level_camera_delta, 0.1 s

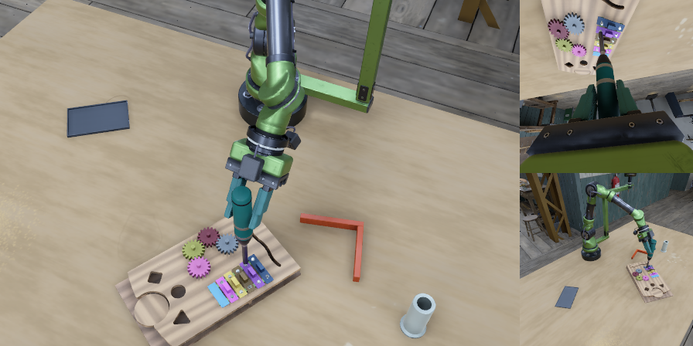R -28 790 547, -28 81 -51, 88 1 -47, 37. Camera 993, 0 78 63, 100 0 0

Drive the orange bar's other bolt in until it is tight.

R500502499499505500464
